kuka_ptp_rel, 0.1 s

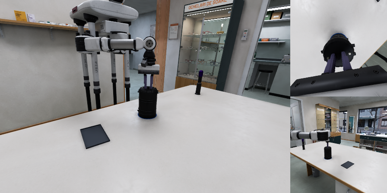R joints 66 91 -87 110 -89 92 90, 701 -87 176, 0 0 -100, -71 -70 0, 20. Torso joints 660. Base. Camera 1242 -581 377, -71 62 -34, 65 76 3

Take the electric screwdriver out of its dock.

; hold
